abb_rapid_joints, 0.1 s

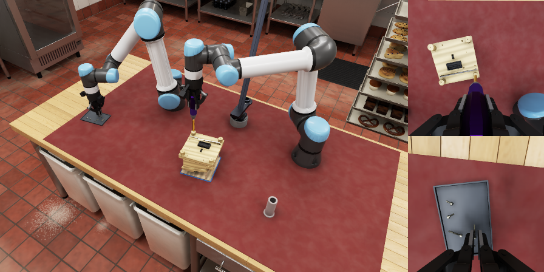R joints -59 10 130 140 90 25, 391 -712 42, 0 1 -100, -100 -10 0, 6. L joints 49 10 84 94 90 49, 330 -97 315, 0 -1 -100, 0 -100 1, 30. Camera 1221 484 1143, -62 -36 -70, -52 86 2
T_ROB_R: MoveAbsJ [-59.4,9.6,130.3,139.9,89.9,25.1], vmax, fine, tool0;
T_ROB_R: g_MoveTo 6.0;
T_ROB_L: MoveAbsJ [49.0,10.1,83.9,94.3,89.6,48.9], vmax, fine, tool0;
T_ROB_L: g_MoveTo 30.3;

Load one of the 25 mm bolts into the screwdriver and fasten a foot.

T_ROB_R: g_MoveTo 8.0;
T_ROB_L: MoveAbsJ [49.0,10.2,85.0,95.5,89.6,48.9], vmax, fine, tool0;
T_ROB_L: g_MoveTo 20.3;
